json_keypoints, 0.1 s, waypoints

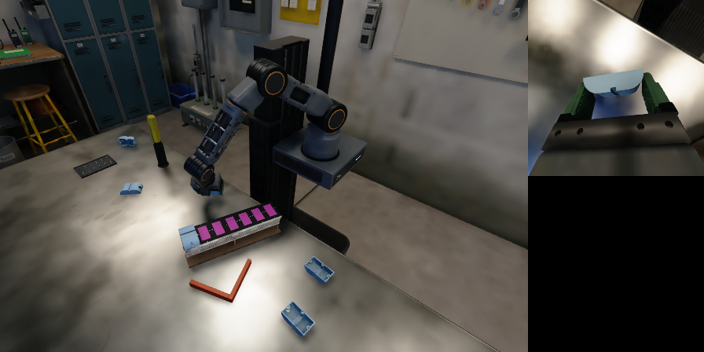R -159 -405 807, -30 38 -88, 79 61 0, 75. Base. Camera 484 -862 1476, -50 60 -62, 76 65 2
{"arm": {"points": [-123.4, -450.3, 912.5, -196.2, -433.9, 807.3, -121.6, -375.9, 807.1]}, "base": [0.0, 0.0, 0.000]}

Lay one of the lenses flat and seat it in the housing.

{"arm": {"points": [-122.6, -444.2, 916.6, -186.7, -432.0, 808.2, -127.1, -378.7, 808.4]}}
